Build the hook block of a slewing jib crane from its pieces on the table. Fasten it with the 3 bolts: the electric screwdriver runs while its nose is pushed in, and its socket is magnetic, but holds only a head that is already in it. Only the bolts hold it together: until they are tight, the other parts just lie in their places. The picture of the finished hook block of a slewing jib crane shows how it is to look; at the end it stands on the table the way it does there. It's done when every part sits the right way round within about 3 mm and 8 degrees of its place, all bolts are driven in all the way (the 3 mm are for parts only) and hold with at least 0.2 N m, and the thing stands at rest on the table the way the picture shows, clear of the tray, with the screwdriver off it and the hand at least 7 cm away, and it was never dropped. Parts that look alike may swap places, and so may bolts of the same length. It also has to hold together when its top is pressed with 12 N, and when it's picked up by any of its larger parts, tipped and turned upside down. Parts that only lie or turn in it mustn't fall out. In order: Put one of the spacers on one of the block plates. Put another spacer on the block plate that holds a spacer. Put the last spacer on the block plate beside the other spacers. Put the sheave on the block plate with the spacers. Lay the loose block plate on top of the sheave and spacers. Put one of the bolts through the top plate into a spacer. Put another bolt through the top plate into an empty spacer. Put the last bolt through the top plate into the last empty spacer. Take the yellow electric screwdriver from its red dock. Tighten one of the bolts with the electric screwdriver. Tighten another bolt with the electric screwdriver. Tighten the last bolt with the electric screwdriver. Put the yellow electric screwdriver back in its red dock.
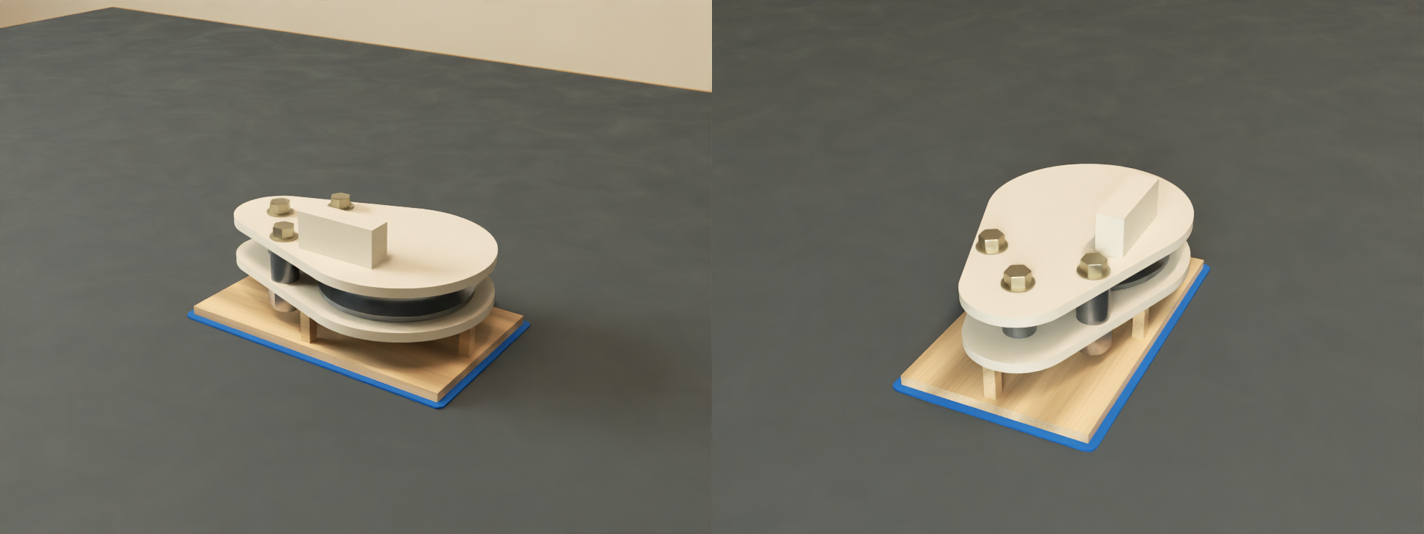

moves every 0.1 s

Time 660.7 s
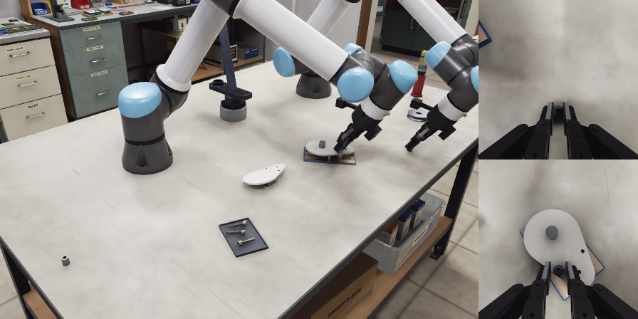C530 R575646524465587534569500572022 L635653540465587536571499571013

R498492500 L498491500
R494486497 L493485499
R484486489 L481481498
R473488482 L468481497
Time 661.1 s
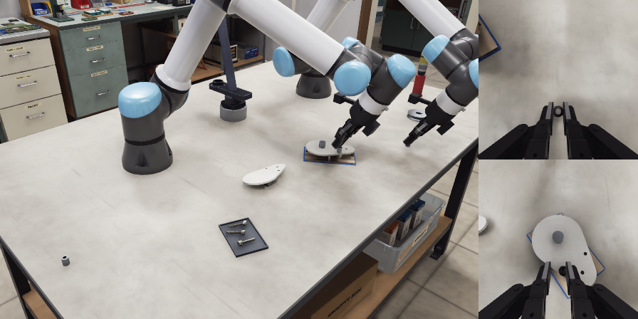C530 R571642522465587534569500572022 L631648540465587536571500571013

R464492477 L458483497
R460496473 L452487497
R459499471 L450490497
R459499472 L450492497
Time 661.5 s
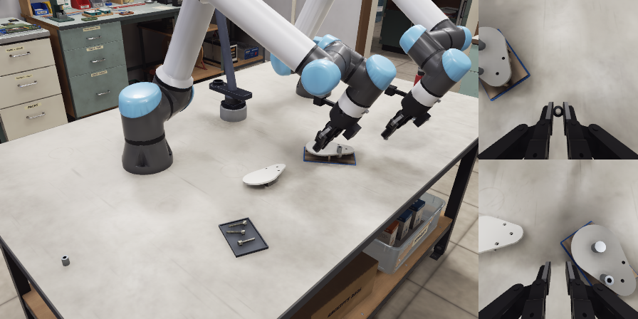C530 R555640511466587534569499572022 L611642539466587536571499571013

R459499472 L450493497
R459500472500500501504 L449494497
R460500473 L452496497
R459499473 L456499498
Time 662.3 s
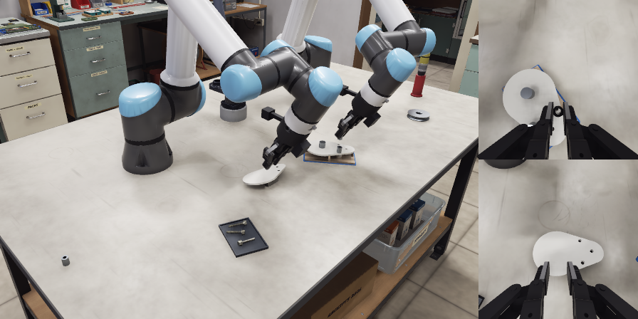C530 R518639486466587535570499572026 L577642537465587536571499571013

R458500470 L499506500
R459500469499500501504
R460500470
R460500472499499501497
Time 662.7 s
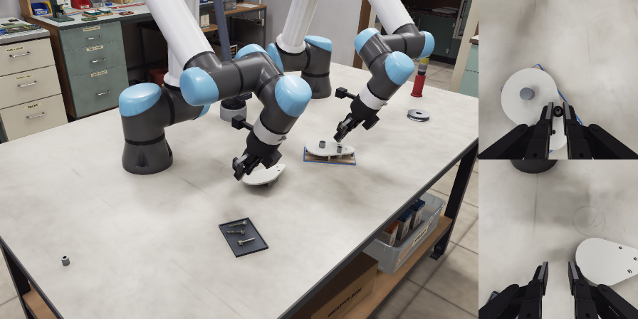C530 R500639473466587535570499571030 L576644537465587535570499571013

R457500471
R457500472
R459500472
R460499471
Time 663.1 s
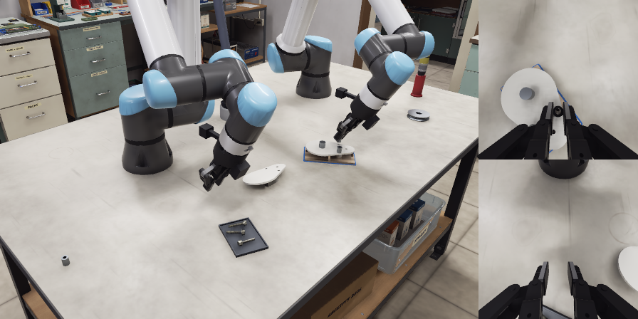C530 R481639461466587535570499572028 L577644537465587535570499571013

R458499470
R457499471500500501503
R458499471
R459499470499500501503
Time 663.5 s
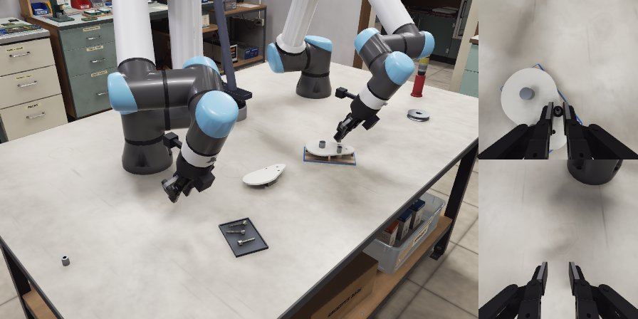C530 R462639449466587535570499571031 L577644537465587535570499571013

R459499470
R458499470
R458500471
R458500471
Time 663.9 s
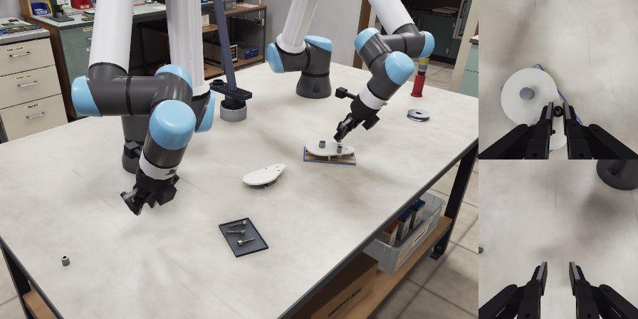C530 R444639436466587535570499571032 L577644537465587535570499571013

R458501471
R459502471
R458502470
R458501469
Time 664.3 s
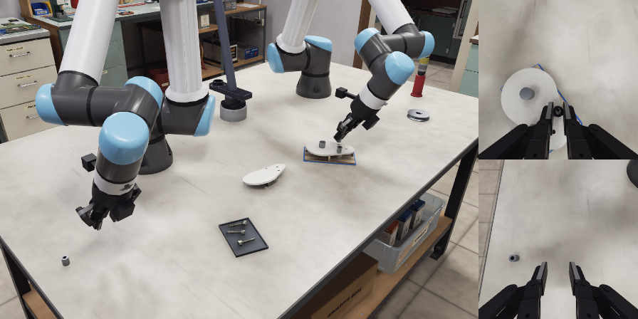C530 R426639424466587535570499571032 L577644537465587535570499571013

R460502472
R466503476
R474507481
R481511486
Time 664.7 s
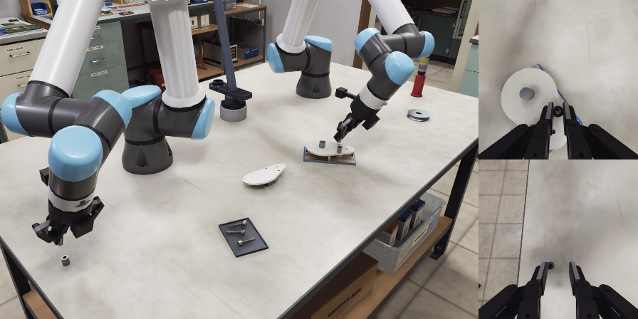C530 R411641413466587535570499571032 L577644537465587535571499571013

R490513493
R497511498
hold
R500502499500500501500
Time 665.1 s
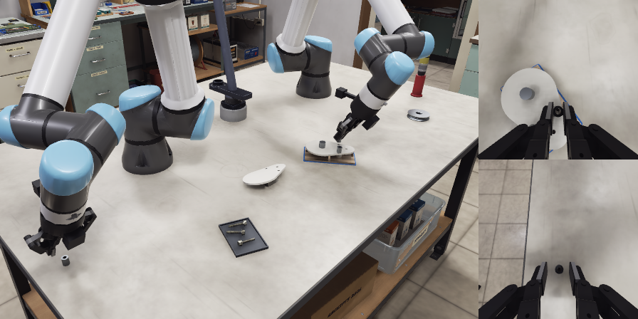C530 R408645412465587535570500571032 L576644537465587536571499571013

hold
hold
hold
hold
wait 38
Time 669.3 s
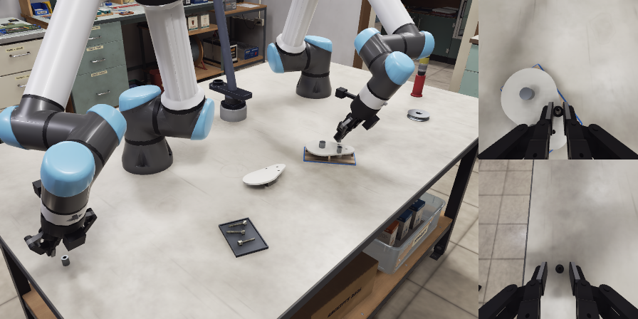C530 R408645412464587535570500571032 L577644537465587536571499571013

L500502499499499501500
L500504499
L500504500
L500504500
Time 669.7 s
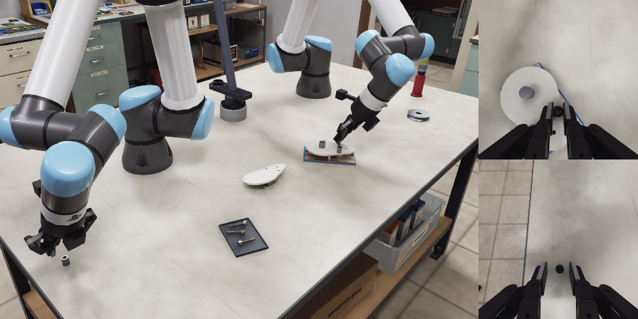C530 R408645412464587535570500571032 L577645536464587534570501572013

L500503500
L500503500
hold
L500502500
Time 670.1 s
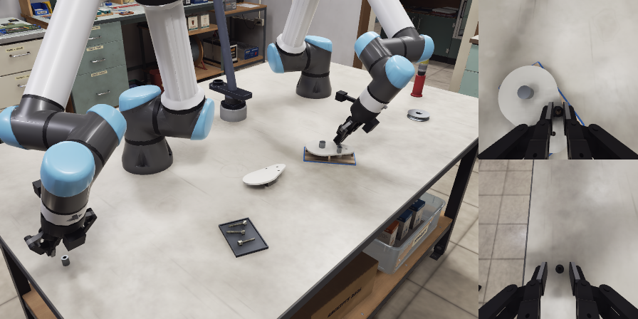C530 R408645412464587535570500571032 L577646536464587535570501572013

L501502500
L500500500
hold
L500500500
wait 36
L500500500500500500515
L500500500500500500508
hold
hold
hold
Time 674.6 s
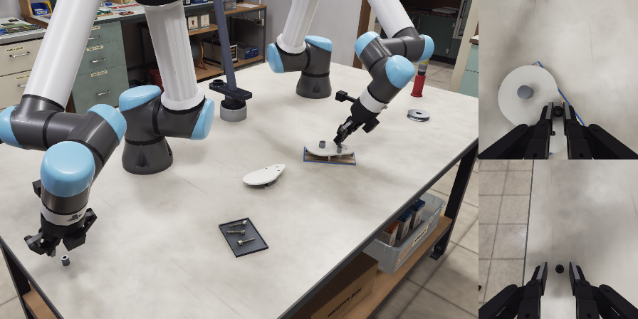C530 R408645412464587535570500571032 L577646536464587534570501572013

hold
hold
hold
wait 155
R500501500
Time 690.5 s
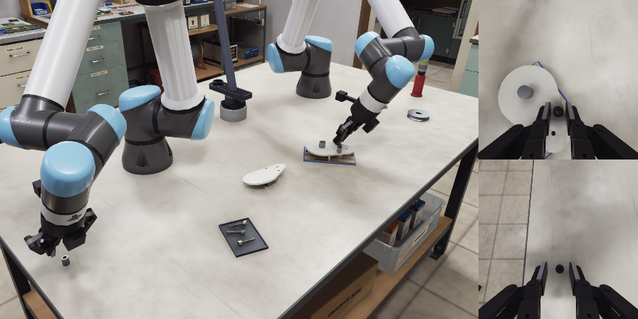C530 R408646412464587535570500571032 L577646536464587534570501572022

R501504501
R501508502
R501512501
R500513500
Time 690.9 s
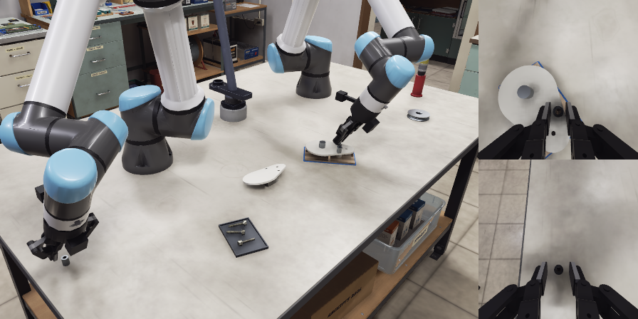C530 R408650412464587535570500571032 L577646536464587534570501572022

R500513500
R500510500
R501506500
R501502500
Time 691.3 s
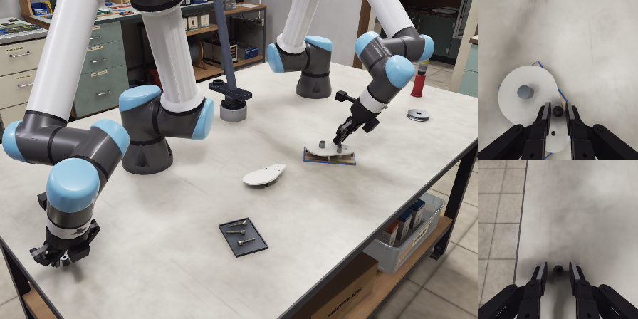C530 R408653412464587535570500571032 L577646536464587534570501572022

R500501500
hold
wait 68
R500500500500500500468
hold
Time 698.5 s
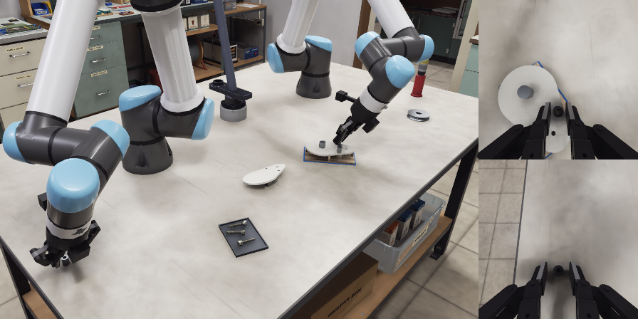C530 R408653412464587535570500571029 L577646536464587534570501572022

hold
hold
R501497500 L500497500
R502490501 L500491501
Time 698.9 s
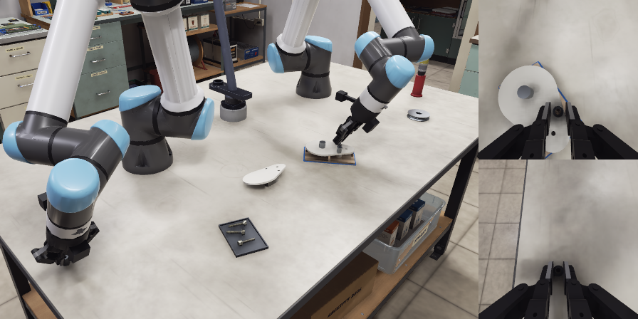C530 R408653412464587535570500571014 L577646536464587535570501572022

R507484506 L506486506
R518482514 L517486514500502500500
R529485520500501500500 L527488520499504499500
R537491525500503500500 L533494525498508498500
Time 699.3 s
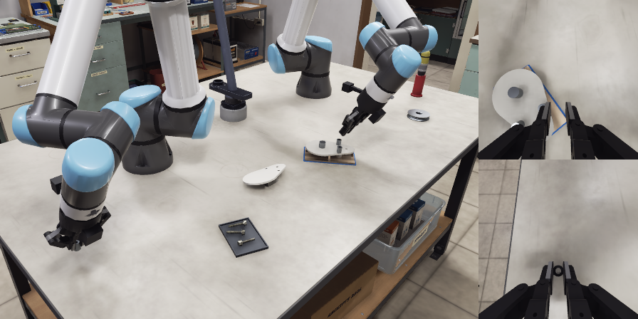C530 R416646417465587534571501571014 L583640542465587535572501569022

R541495528501504500500 L536498529497511497506
R542498529501505500500 L537501530497513496500
R544498530501507500500 L538502530496514496506
R544499530501508499500 L537502529496515496500
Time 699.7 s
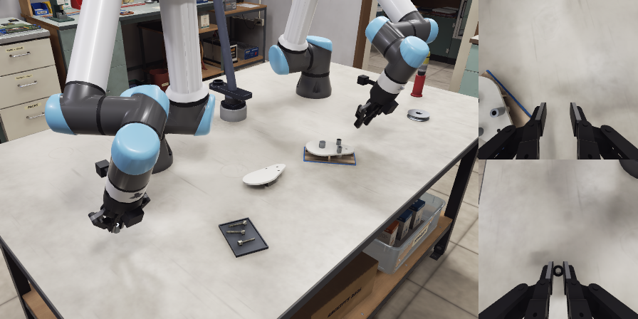C530 R435645430466587537576501565014 L599640555476590535583501555034

R543498529500507499500 L536502529496515496511
R542497529500507499500 L535502530496514497500
R543497529501508499500 L535501531496515497510
R543498530501509499500 L535500529495515497500
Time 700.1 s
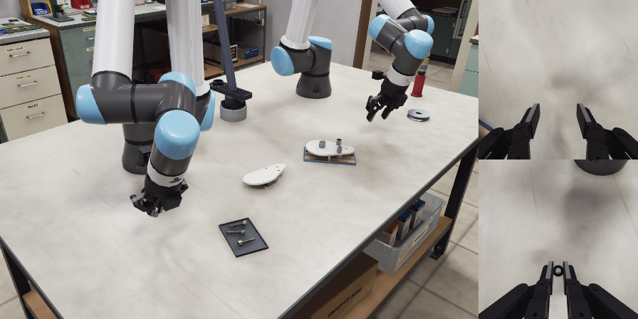C530 R453643443471587540582501557014 L615641568486593533594501535056

R543498530501508499500 L535500527495514497510
R545498530500508499500 L536500528496514497500
R545498530500508499500 L536500528496515498510
R544498529501508499500 L535501527495515498500
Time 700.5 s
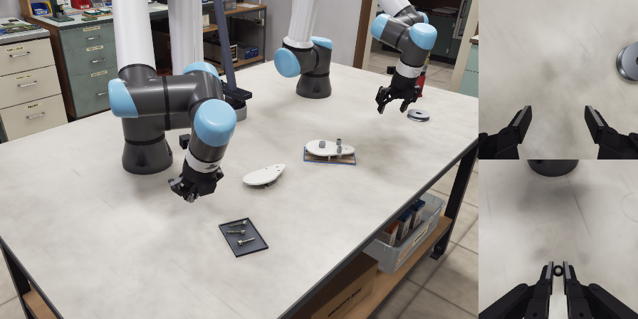C530 R473643456475587543588501547014 L631641580495596528599501514078

R544497529501508499500 L535501527495514498506
R544497528500508499500 L536501528495514499500
R542498526500508499500 L535501527495514500500
R543499527501508499500 L536502527495515499500
